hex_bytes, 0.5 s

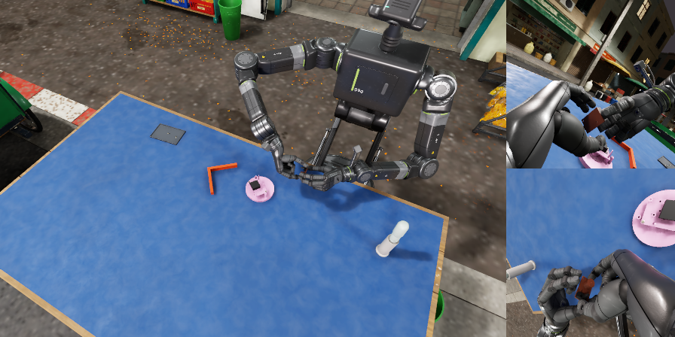R 176 903 644, 94 26 -22, -33 88 -35, 22, tips 15 22 124, 15 73 126, 6 44 66, -10 41 59, -22 41 54. L 189 908 639, -93 16 33, 37 38 85, 48, tips 15 -15 124, 23 -79 125, 6 -78 125, -10 -41 66, -21 -39 60. Base. Camera 1065, -1 81 59, 100 1 0

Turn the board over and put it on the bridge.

800800800800800800EF08008008008008008008008008008008008008008008007FF7EF6B98008008007DD800800800800800800800800800800800800800800800800800800
